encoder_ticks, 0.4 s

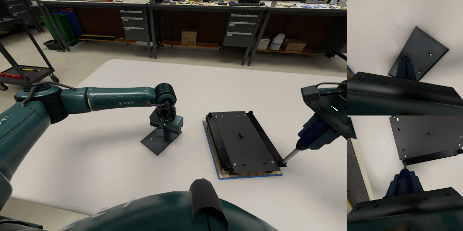R joints 78 67 -64 119 -86 105 -53, 382 -292 945, -1 1 -100, 97 26 0, 29. L joints 75 31 -90 98 -104 84 -125, 444 98 775, 0 -1 -100, 23 97 -1, 2. Torso joints 315. Base. Head 10 45. Camera 109 15 1246, 70 12 -71, 17 -98 0
2939,2806,1320,3398,1067,3246,1441,29,2899,2396,1025,3165,869,3006,627,2,315,0,0,2048,2162,2560

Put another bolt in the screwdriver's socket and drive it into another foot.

2947,2804,1325,3397,1075,3256,1444,0,2897,2408,1039,3174,881,2997,643,0,315,0,0,2048,2161,2559
